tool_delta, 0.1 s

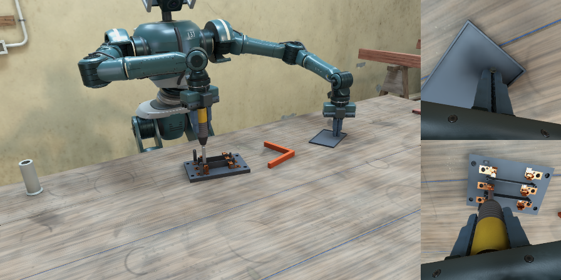R -48 367 956, 0 100 0, 82 0 58, 35. L 461 514 1188, 0 100 -1, 98 0 -20, 3. Base. Camera 529, -2 40 92, 100 6 0

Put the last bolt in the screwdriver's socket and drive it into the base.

R500500505500500500486 L500500494500500500497 B500500500
